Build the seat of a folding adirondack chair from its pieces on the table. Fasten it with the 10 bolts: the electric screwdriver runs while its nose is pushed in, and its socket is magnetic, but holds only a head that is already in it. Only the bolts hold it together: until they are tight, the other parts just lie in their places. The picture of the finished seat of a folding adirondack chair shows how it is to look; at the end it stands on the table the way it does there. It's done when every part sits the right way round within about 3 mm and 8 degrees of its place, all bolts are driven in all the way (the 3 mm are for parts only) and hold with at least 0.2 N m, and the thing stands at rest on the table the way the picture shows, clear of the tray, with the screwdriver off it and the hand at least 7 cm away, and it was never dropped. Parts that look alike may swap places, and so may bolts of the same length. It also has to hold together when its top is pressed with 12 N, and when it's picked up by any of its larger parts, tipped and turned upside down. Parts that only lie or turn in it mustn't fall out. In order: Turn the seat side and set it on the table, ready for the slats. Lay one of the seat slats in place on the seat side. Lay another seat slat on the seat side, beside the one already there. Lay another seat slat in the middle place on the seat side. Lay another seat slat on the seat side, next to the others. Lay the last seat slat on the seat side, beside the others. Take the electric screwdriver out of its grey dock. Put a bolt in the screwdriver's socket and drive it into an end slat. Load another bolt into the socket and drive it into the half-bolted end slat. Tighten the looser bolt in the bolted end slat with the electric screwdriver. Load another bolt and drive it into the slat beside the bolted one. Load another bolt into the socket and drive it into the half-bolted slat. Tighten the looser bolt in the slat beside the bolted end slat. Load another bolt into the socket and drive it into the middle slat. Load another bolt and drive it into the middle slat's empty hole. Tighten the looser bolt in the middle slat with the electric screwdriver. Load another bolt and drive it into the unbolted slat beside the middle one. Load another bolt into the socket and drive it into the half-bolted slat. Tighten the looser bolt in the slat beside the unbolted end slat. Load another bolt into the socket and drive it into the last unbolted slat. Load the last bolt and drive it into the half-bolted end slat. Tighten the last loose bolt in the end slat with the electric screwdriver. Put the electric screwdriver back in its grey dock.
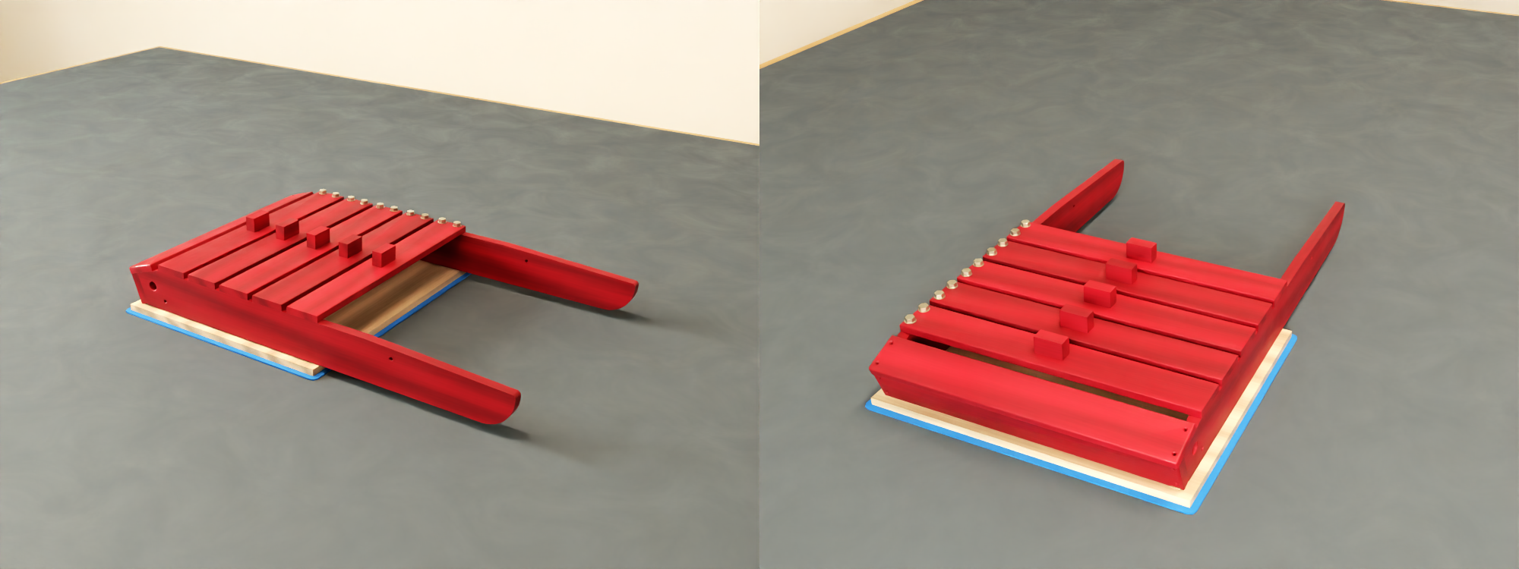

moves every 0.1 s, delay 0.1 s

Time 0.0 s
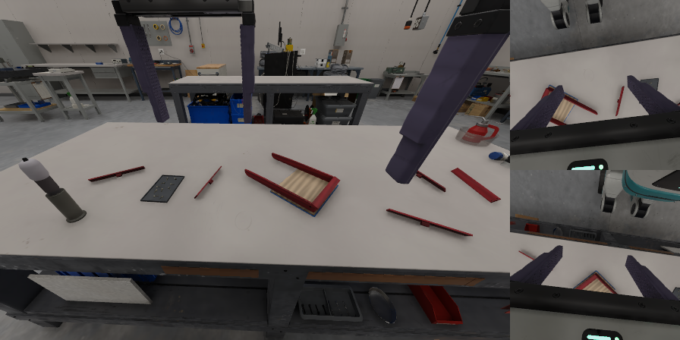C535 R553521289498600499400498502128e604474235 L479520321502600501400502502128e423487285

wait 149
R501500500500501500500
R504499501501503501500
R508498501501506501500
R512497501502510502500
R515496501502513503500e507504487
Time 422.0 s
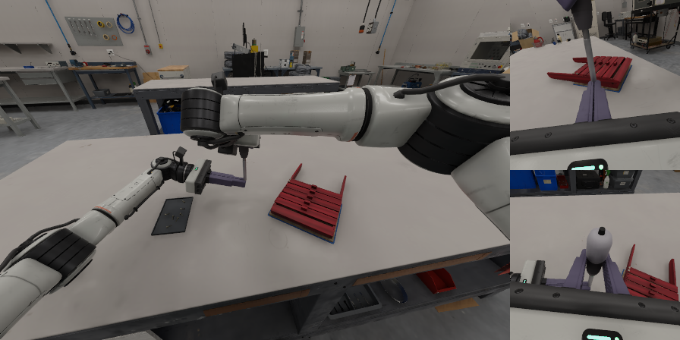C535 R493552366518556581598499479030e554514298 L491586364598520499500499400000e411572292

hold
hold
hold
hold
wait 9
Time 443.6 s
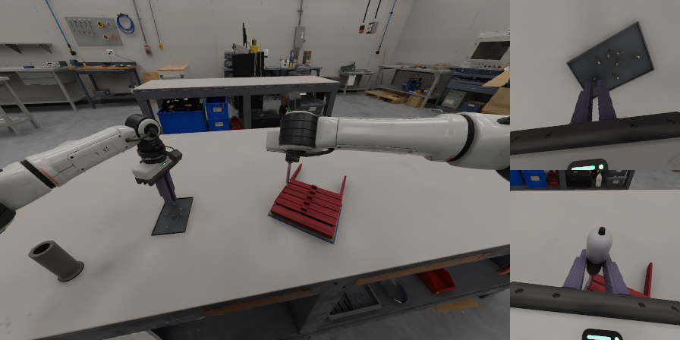C535 R530562375518555581598498479030e587520295 L428604358498600502480502402010e394544291

R500500500
R500501500
R500502500
R500503500
R499503499e498498500
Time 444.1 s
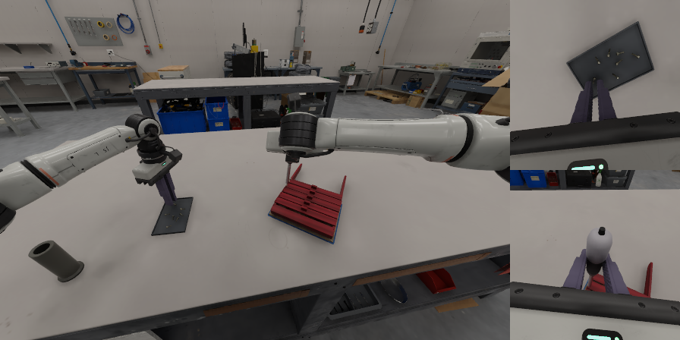C535 R530563375518556581598498479030e587520295 L428604358498600502480502402010e394544291

R498502498
R497502499
R498502501
R500502502
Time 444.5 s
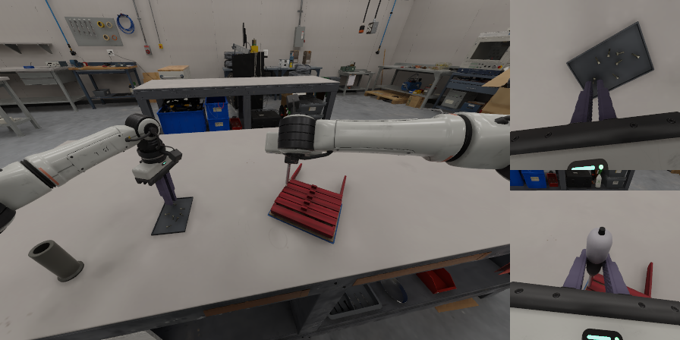C535 R530563374519555582598498479030e587519295 L428604358498600502480502402010e394544291

R503502502
R504502500
R503502498
R502502498
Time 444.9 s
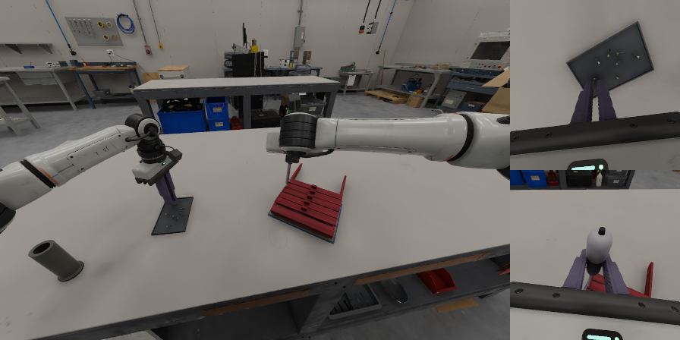C535 R530563375518555581598499480030e588520295 L428604358498600502480502402010e394544291

R499502498
R497502499
R496502501
R497502502
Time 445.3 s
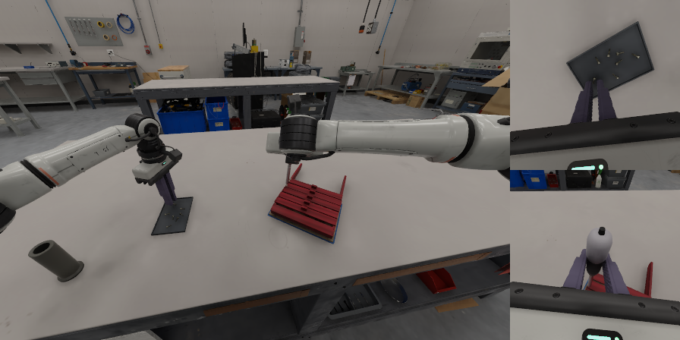C535 R530563374518555582598498479030e587520295 L428604358498600502480502402010e394544291

R500502503
R503502502
R504502500
R504502498
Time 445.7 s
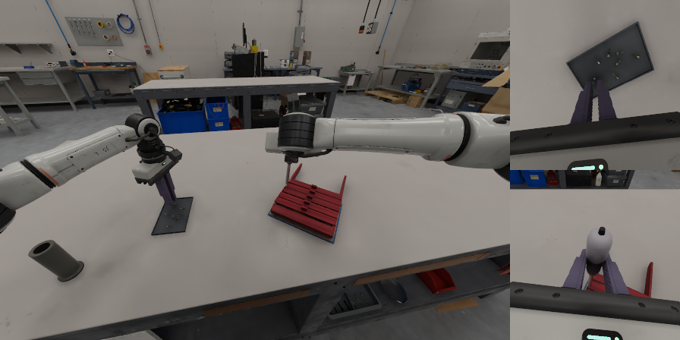C535 R530563375518556581598498479030e587520295 L428604358498600502480502402010e394544291

R502502496
R500502497
R498502501
R498502503
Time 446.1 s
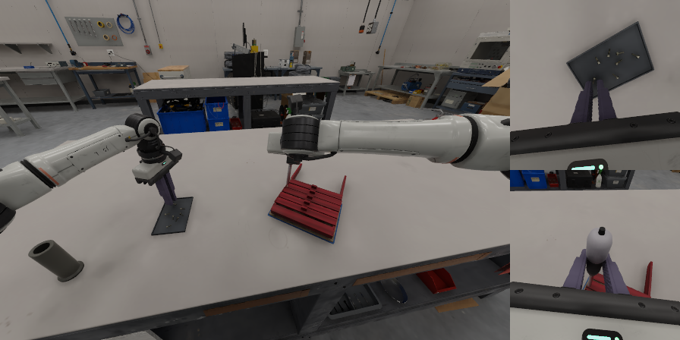C535 R531563374518555582598499479030e588520295 L428604358498600502480502402010e394544291

hold
hold
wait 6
R500500501
R500498501
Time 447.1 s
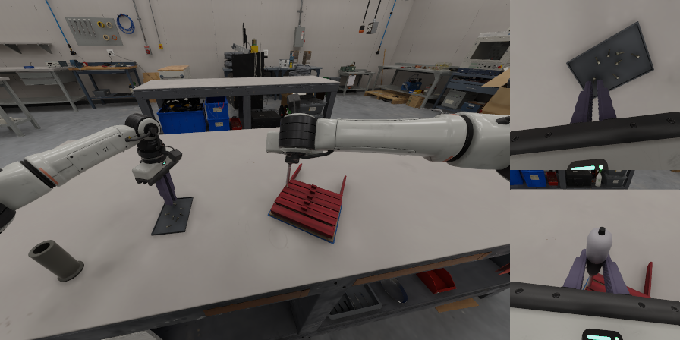C535 R530563374519555581598498479030e587520295 L428604358498600502480502402010e394544291

R500496501
R499495500
R500496500
R500498500
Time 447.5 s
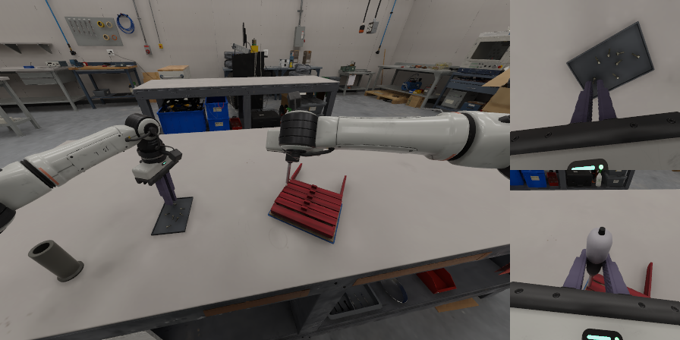C535 R530562374518556581598498479030e587519295 L428604358498600502480502402010e394544291

hold
hold
hold
hold
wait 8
